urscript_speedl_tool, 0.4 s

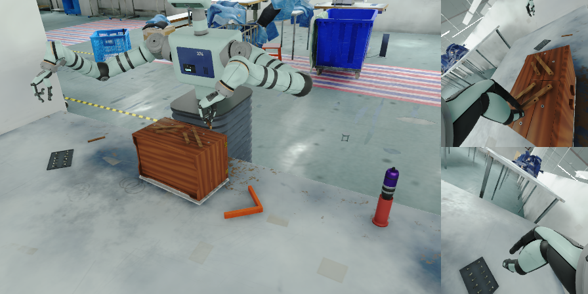R -728 473 1290, 15 97 -19, -79 1 -61, 6, tips 13 26 105, 13 53 105, 6 37 62. L -62 487 1054, -5 99 12, 94 0 33, 0, tips 13 -32 104, 14 -46 105, 6 -38 53. Base. Camera 750, -2 49 87, 100 4 0

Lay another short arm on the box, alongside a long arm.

speedl(in_tool([0.000, 0.000, 0.000, 0.00, 0.00, 0.00]), a=5) # right
rq_move(237) # right
set_thumb([0.000, 0.000, 0.000]) # right
set_index([0.000, 0.000, 0.000]) # right
set_middle([0.000, 0.000, 0.000]) # right
speedl(in_tool([-0.006, -0.003, 0.060, 0.00, 0.00, 0.00]), a=5) # left
rq_move(255) # left
set_thumb([0.000, 0.000, 0.000]) # left
set_index([0.000, 0.000, 0.000]) # left
set_middle([0.000, 0.000, 0.000]) # left
set_base([0.000, 0.000, 0.000])
